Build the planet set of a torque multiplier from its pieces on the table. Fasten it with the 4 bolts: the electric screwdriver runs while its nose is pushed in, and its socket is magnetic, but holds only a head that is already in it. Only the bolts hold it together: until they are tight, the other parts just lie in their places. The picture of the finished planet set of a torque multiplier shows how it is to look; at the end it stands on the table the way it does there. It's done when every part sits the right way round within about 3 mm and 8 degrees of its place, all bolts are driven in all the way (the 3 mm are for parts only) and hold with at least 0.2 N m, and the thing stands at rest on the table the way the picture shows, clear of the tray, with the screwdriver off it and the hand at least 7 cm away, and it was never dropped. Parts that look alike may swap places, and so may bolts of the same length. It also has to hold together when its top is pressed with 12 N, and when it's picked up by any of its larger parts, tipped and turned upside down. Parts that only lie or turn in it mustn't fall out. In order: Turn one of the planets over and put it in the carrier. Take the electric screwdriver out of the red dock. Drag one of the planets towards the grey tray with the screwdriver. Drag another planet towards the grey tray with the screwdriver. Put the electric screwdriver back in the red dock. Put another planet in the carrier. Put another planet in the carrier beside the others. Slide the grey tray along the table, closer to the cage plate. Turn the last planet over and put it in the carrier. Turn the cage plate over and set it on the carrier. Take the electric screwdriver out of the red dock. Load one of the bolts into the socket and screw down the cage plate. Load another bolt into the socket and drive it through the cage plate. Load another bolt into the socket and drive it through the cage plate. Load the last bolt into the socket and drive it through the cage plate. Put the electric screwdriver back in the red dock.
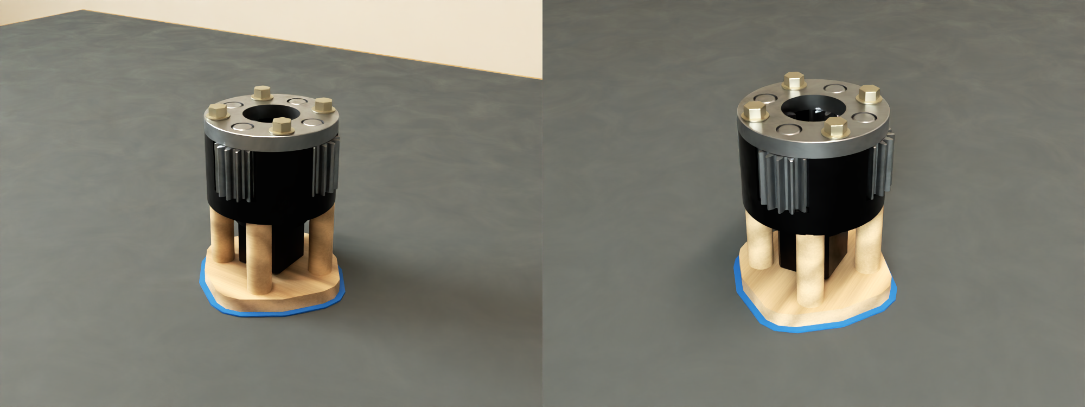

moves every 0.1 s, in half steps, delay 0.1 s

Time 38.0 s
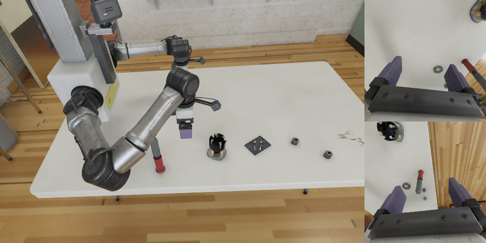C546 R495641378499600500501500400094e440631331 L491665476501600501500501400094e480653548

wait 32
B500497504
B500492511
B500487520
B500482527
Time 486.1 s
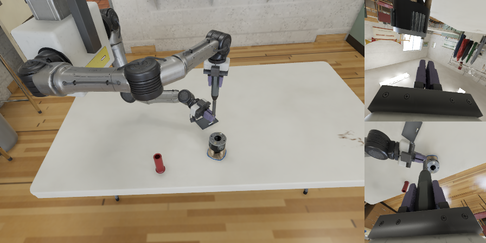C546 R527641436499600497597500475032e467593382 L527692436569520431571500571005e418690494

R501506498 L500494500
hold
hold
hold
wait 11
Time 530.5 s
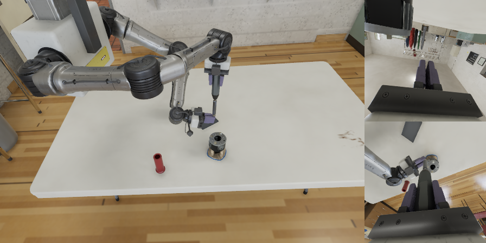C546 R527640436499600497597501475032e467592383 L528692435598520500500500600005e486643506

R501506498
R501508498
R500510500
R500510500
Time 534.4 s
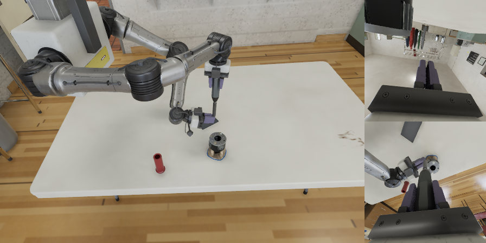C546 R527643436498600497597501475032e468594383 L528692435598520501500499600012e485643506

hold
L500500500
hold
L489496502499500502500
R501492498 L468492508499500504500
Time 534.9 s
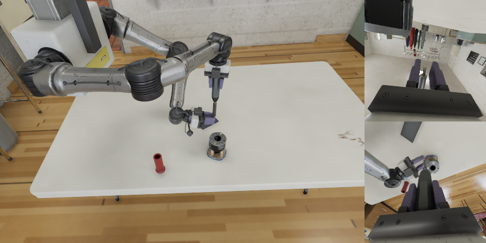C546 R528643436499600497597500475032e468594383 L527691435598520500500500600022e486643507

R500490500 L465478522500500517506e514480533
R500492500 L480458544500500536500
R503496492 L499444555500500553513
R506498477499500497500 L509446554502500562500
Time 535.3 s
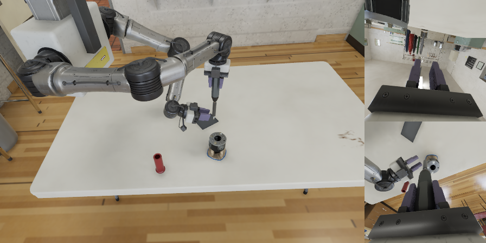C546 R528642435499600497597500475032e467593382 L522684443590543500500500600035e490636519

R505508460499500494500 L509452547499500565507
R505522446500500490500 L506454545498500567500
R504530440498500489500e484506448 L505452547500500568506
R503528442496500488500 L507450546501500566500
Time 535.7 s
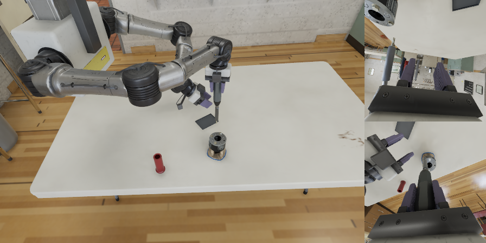C546 R529646426504600496597495475032e465595373 L523675452564576500500500600046e492624534

R505520453497500491500 L509446544499500565507
R506514466499500494500 L508442549498498567500
R506510477499500497500 L506442548500500560503
R506510480498500496500 L509446544499500548500
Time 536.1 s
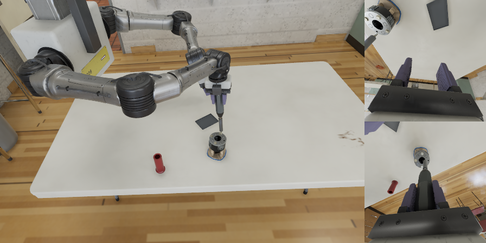C546 R530650417510599495596489475032e463597367 L524663463522598500499500600058e492615542

R505514482 L507458536499500533500
R505516489501500498500 L505472525500500522500
R503514495501500498500 L504484512500500510500
L502494504501500503500
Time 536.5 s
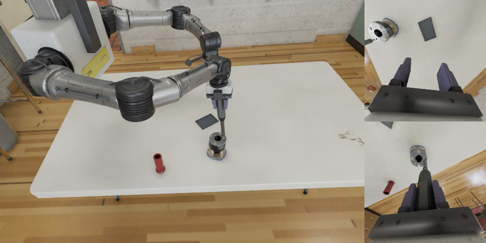C546 R531654414512599495596487475032e462599365 L526655469499600499500501600059e491612545

L502498501502500501504
hold
hold
hold
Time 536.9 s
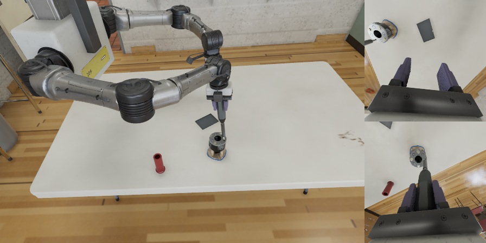C546 R531654414512599494596487475032e462599365 L526655470498600500500500600061e492612544

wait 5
L500500500500500500503
hold
hold
hold
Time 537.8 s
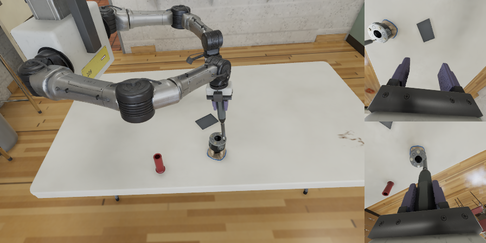C546 R531654414512599494596487475032e462599365 L526655470498600500500500600066e492612545

L500500500498500499494
hold
L500500500500500500500
L501500498500500500504
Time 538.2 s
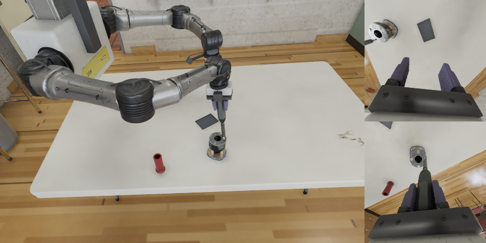C546 R531654414512599494596487475032e462599365 L526655470499600499500501600063e491612545

hold
hold
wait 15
R503498499
R504504498
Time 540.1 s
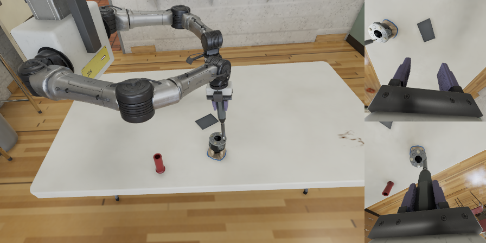C546 R531654414512599494596487475032e462599366 L526655470499600499500501600060e491612545

R504510498
R503510499
R500508500
R496504502
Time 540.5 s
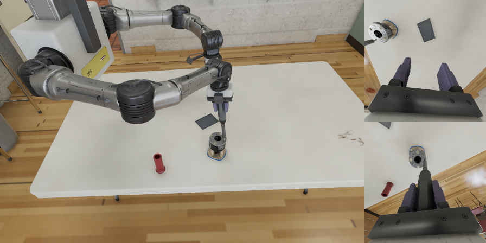C546 R531657414512599494596487475032e462600366 L526655470499600499500501600060e491612545

R493500503
R492500502
hold
R508498496503500509500
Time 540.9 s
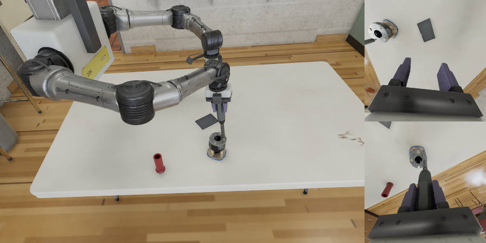C546 R530657414513599494596486475032e462600365 L526655470499600499500501600060e491612545

R524498492505500518500
R534500492504500519500
R536500493504500519500
R523500494
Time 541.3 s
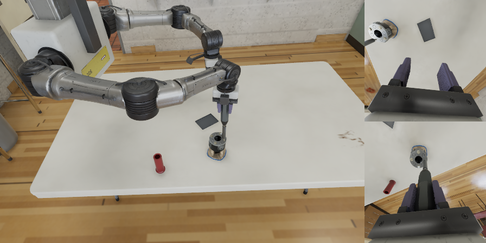C546 R537657412499600498597500475032e466603374 L526655470499600499500501600060e491612545

R508498498
hold
hold
hold
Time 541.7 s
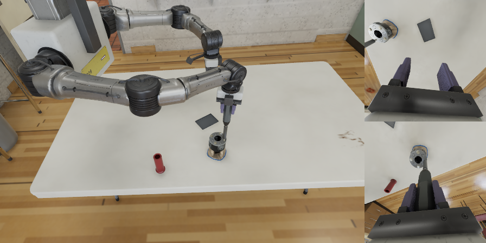C546 R538657412499600498597501475032e466603376 L526655470499600499500501600060e491612545

hold
R501500498
R500506500
R500514500
R501516498
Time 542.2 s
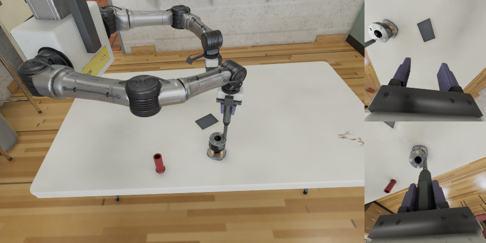C546 R538659412499600498597500475032e466604376 L526655470499600499500501600060e491612545

R503514499e502502504
R503510499 Le500492500
R500514500
R500512500
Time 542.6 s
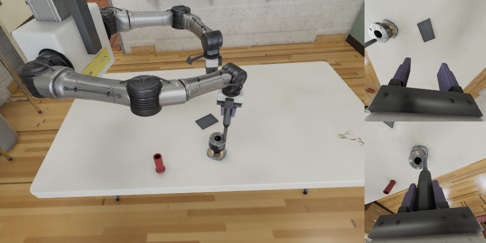C546 R538661412498600498597501475032e466603377 L526654469499600499500501600060e492611545

R500514500
hold
hold
R498512499
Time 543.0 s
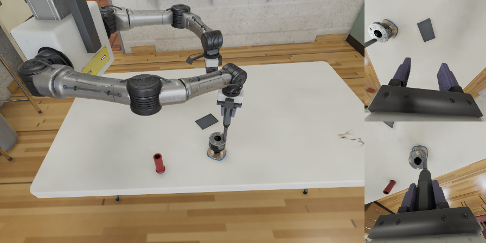C546 R538661412498600498597501475032e466604378 L526655469499600499500501600060e492611545

R497512501
hold
hold
hold
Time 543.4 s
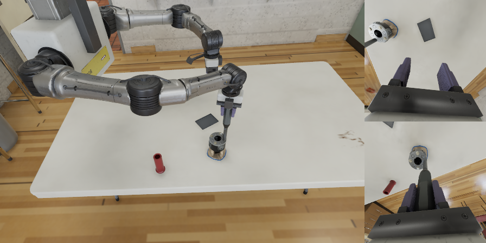C546 R538662412498600498597501475032e466604377 L526655469499600499500501600060e492611545

R497512501
hold
R500512500
R500512500
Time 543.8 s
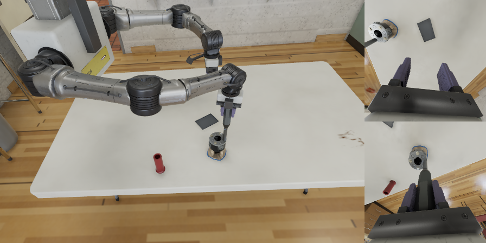C546 R538662412498600498597501475032e466604377 L526655469499600499500501600060e492611545

hold
hold
R498512499
R498512499
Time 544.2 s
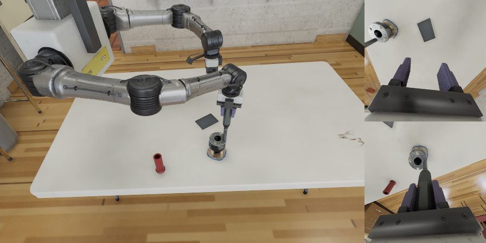C546 R538662412498600498597501475032e466604378 L526655469499600499500501600060e492611545

hold
R497512501
hold
R500512500
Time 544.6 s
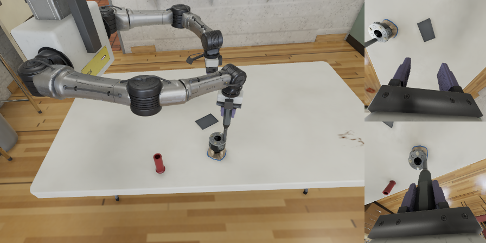C546 R538662412498600498597501475032e466604377 L526655469499600499500501600060e492611545

hold
hold
R498512499
R498512499
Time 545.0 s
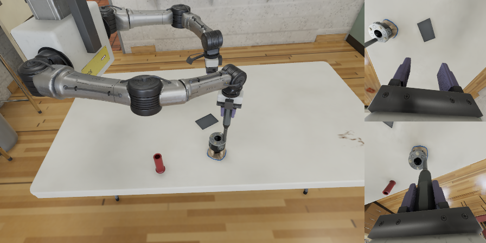C546 R538663412498600498597501475032e466604378 L526655469499600499500501600060e492611545

R498512499
R497512501
hold
R497514501
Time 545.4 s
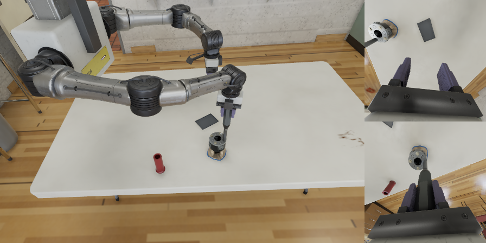C546 R538663412499600498597501475032e466604377 L526655469499600499500501600060e492611545

hold
hold
hold
L499500502
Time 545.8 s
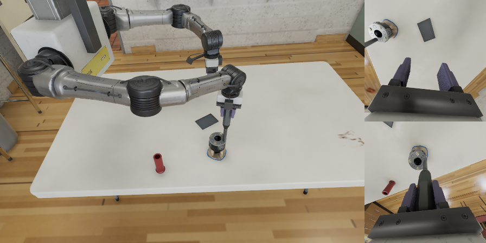C546 R538663412499600498597501475032e466605377 L526655469499600499500501600060e492611545

hold
hold
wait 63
R497506501
R492486497
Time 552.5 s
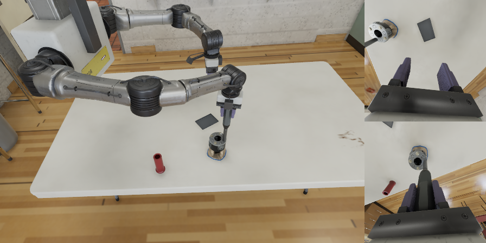C546 R538663412499600498597501475032e466604377 L526655470499600499500501600060e492611545

R480466494
R444468486
R414478480
R401488474
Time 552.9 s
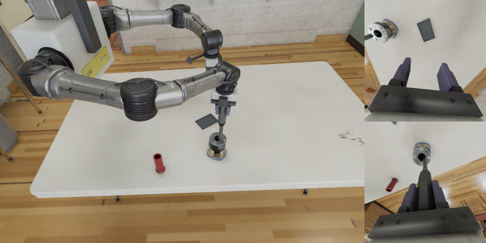C546 R524657409500600497597500475032e462600364 L526655470499600499500501600060e492611545

R401494474
R406496478
R408498479
R405496479e454488440
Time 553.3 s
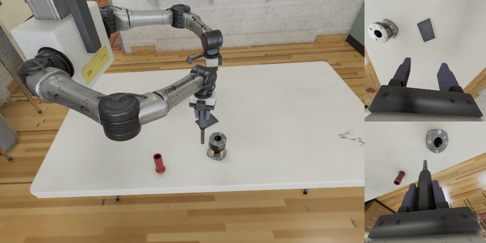C546 R507657405499600498597500475032e452599347 L526655470499600499500501600060e492611545

R401494479499500502500
R398492476
R396490475
R398494476
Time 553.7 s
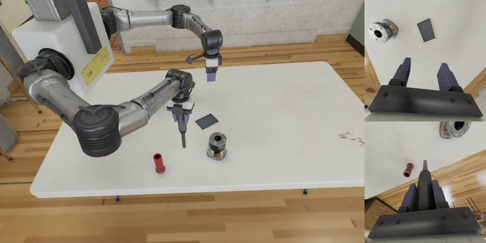C546 R485656400499600497597500475032e440597334 L526655470499600499500501600060e492611545

R401498479e447494454
R409502482
R422506483
R440516486
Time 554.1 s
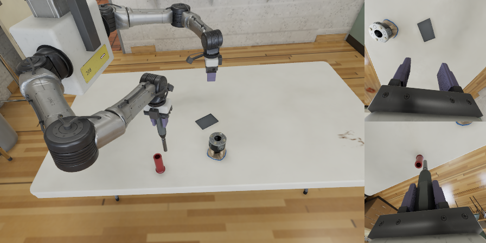C546 R464657395499600497597500475032e429597325 L526655470499600499500501600060e491610545

R456516490
R480510494
hold
hold
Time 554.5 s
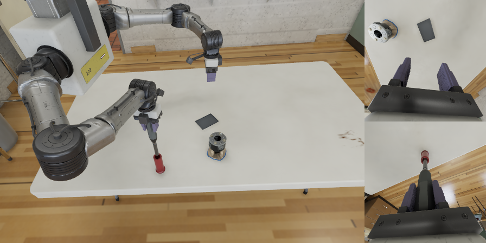C546 R460659394499600497597500475032e426599323 L526655470499600499500501600060e491610545

R500498500
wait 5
R500502500
R497522498
R493544496
